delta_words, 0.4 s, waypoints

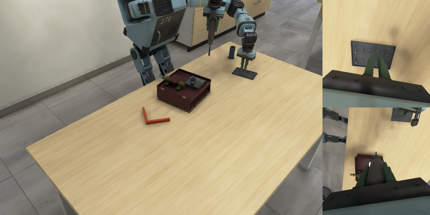R 287 637 1524, 0 100 0, 96 0 -27, 36. L 549 952 1635, 0 100 -1, -78 0 63, 13. Base. Camera 1768, 0 62 78, 100 0 0

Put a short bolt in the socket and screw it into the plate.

R up 1 close 36 L left 1 down 12 ccw 2 open 7 B500500500
